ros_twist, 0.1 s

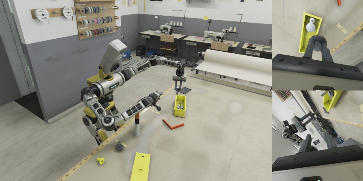R 450 159 277, 0 98 -20, -34 -19 -92, 40. L 491 406 262, 0 0 -100, -91 -42 0, 24. Base. Camera 1002 -935 982, -51 71 -48, 81 59 1

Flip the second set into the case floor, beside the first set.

right_twist: {linear: {x: 0.000, y: 0.000, z: 0.000}, angular: {x: 0.00, y: 0.00, z: 0.00}}
right_gripper: {position: 0.040}
left_twist: {linear: {x: 0.016, y: 0.109, z: -0.095}, angular: {x: -0.01, y: -0.02, z: 1.42}}
left_gripper: {position: 0.000}
cmd_vel: {linear: {x: 0.000, y: 0.000}, angular: {z: 0.00}}
